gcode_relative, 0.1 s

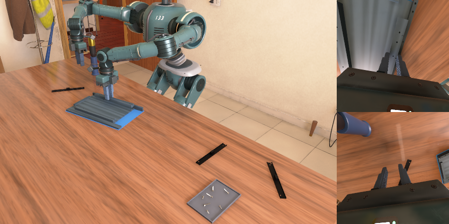R 448 -231 121, 0 0 -100, 1 100 0, 30. L 471 80 39, 0 0 -100, -95 -30 0, 20. Base. Camera 1096 1151 647, -60 -62 -50, -73 69 2

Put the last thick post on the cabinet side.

T2 G91 G1 X-0.4 Y-0.1 Z-1.7 A0.0 B0.0 C0.0 S0.2
